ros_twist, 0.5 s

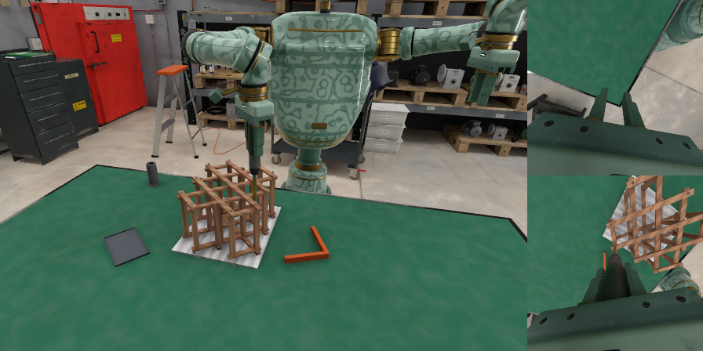R 555 -239 342, -1 3 -100, -89 -45 0, 34. L 465 335 446, 0 0 -100, -100 5 0, 26. Base. Camera 1241 -232 628, -88 2 -47, 2 100 2

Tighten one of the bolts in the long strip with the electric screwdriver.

right_twist: {linear: {x: -0.001, y: 0.001, z: -0.002}, angular: {x: 0.00, y: 0.00, z: -0.10}}
right_gripper: {position: 0.024}
left_twist: {linear: {x: 0.000, y: 0.000, z: 0.000}, angular: {x: 0.00, y: 0.00, z: 0.00}}
left_gripper: {position: 0.026}
cmd_vel: {linear: {x: 0.000, y: 0.000}, angular: {z: 0.000}}
